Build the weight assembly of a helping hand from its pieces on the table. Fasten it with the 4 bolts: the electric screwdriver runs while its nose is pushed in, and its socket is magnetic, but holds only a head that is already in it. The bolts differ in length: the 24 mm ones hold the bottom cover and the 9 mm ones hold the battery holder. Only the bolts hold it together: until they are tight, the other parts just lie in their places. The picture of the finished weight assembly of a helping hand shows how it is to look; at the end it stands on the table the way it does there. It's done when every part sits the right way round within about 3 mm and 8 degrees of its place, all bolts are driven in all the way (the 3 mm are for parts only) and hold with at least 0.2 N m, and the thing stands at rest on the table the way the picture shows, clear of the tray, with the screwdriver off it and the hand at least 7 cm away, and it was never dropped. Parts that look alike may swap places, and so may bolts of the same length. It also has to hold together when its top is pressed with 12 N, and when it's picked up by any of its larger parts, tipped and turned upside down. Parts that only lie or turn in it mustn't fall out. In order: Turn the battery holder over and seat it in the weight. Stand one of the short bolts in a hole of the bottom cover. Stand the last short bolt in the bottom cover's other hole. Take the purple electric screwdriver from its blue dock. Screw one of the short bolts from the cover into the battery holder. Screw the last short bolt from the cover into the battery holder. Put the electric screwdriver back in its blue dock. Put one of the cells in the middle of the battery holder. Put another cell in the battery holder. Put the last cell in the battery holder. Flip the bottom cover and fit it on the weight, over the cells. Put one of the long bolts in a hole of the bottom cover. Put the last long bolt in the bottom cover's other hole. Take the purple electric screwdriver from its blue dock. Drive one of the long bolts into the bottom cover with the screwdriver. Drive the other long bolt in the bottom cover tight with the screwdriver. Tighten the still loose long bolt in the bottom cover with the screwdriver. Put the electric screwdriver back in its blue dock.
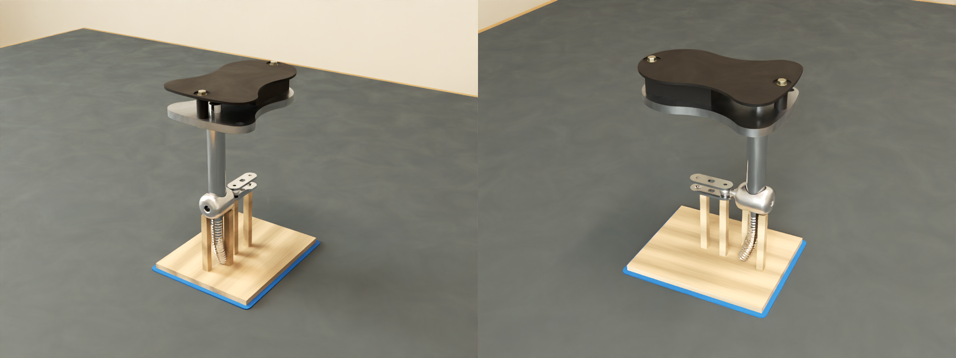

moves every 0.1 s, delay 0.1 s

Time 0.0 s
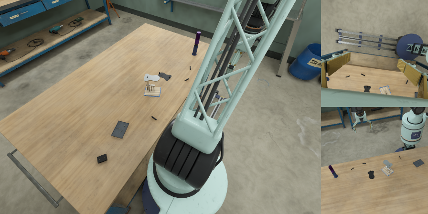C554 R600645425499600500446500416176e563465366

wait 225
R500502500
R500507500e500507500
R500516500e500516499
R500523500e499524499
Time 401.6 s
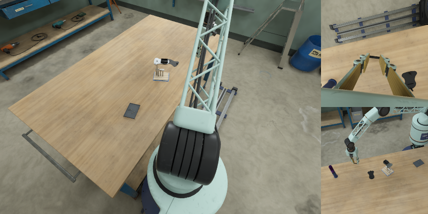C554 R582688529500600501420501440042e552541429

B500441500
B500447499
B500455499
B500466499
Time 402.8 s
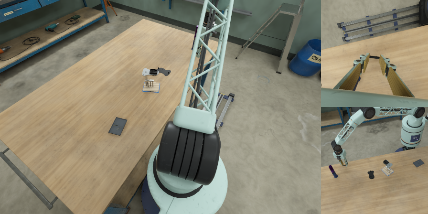C554 R582688529500600501420500440042e554541432

hold
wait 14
R499500499
R494497494500495500500
R487492488500490500500
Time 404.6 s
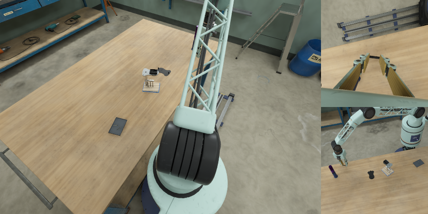C554 R581688528500600501420500440042e554541432

R477487482500484500500
R470484477499480500500
R465484472499477500500
R463483470498475500500
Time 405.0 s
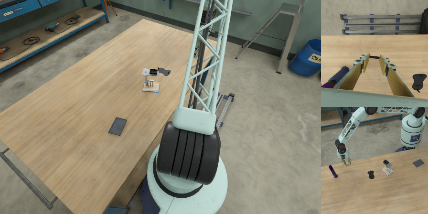C554 R571683521500600502438502422042e549529428

R463482470498474500500
R462481470497474501500
R463481470497474501500
R463482470498474501500
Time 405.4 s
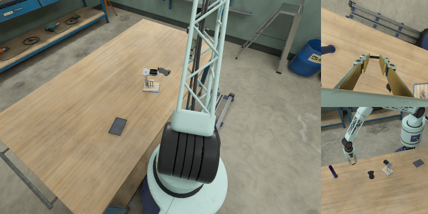C554 R555676508500600502471502404041e540513422

R464482470498475501500
R465481470498475501500
R464481470497474501500
R464482471497474500500
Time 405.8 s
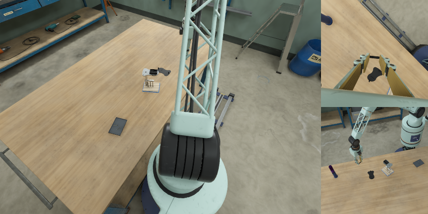C554 R540668496500600503508503400041e531499414

R463482471498474500500
R464482471498474501500
R464482470498474501500
R463483470497475501500
